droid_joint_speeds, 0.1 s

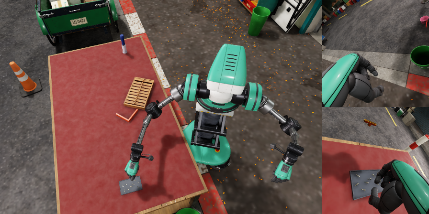R joints 53 50 -24 71 47 -65 12, 646 -465 92, 2 1 -100, 98 -19 1, 2, tips 17 34 106, 18 60 108, 7 43 74, -10 40 66, -21 39 59. L joints 54 61 -15 103 70 -89 7, 541 350 262, 0 -1 -100, -96 26 0, 14, tips 15 -26 124, 15 -67 126, 6 -43 75, -10 -40 66, -21 -39 59. Torso joints 204. Base. Camera 1068 -175 1579, -55 -13 -83, -21 98 -2

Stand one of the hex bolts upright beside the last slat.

[0.08, -0.04, 0.01, -0.23, -0.37, -0.01, 0.52, 0.98, 0.000, 0.000, 0.000, 0.000, 0.000, 0.000, 0.000, 0.000, 0.000, 0.000, 0.000, 0.000, 0.000, 0.000, 0.000, 0.00, 0.00, 0.00, 0.01, 0.00, 0.00, 0.00, 0.85, 0.000, 0.000, 0.000, 0.000, 0.000, 0.000, 0.000, 0.000, 0.000, 0.000, 0.000, 0.000, 0.000, 0.000, 0.000, 0.000, 0.000, 0.000, 0.00]
